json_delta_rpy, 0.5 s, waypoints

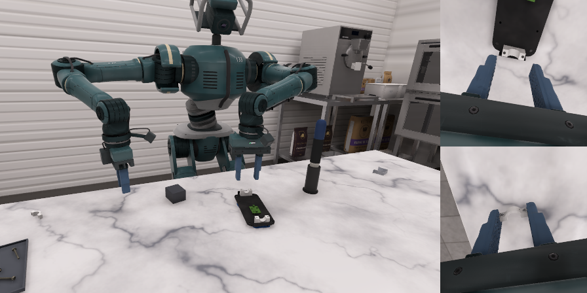R 373 -412 48, -1 5 -100, 99 14 -1, 34. L 476 -80 72, 0 0 -100, -25 -97 0, 44. Base. Camera 1050 -436 373, -86 40 -31, 41 91 4

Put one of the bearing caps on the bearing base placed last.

{"right": {"position": {"x": 9.6, "y": 105.8, "z": 48.0}, "rotation": {"roll": 19.7, "pitch": 5.2, "yaw": 5.0}, "grip": 0.00}, "left": {"position": {"x": -15.2, "y": 0.4, "z": 38.0}, "rotation": {"roll": -5.1, "pitch": -0.8, "yaw": 6.0}, "grip": 0.26}, "base": {"forward": 0.0, "left": 0.1, "turn_left": 0.0}}
